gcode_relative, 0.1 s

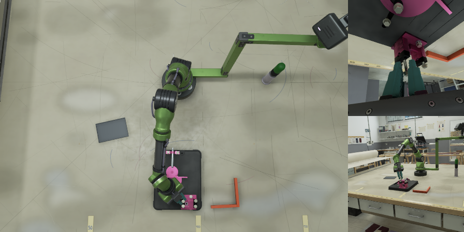R 554 5 114, 43 42 -80, -70 71 0, 14. Camera 417 -34 1364, -18 1 -98, 0 100 1

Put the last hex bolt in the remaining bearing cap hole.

G91 G1 X0.1 Y0.1 Z-0.8 A0.9 B0.7 C0.0 S0.0
